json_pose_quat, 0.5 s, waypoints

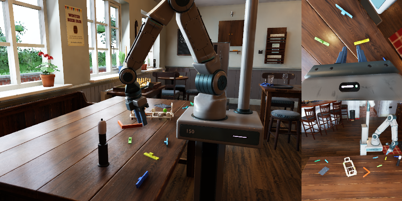R 198 -279 154, -26 17 -95, 57 82 -1, 29. Base. Camera 1115 86 444, -92 -33 -19, -33 94 0
{"arm": {"position": [0.198, -0.279, 0.154], "rotation": [0.152, -0.296, -0.942, -0.045], "gripper": 0.029}, "base": [0.000, 0.000, 0.000]}

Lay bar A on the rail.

{"arm": {"position": [0.243, -0.244, 0.077], "rotation": [0.170, -0.212, -0.962, -0.035]}}
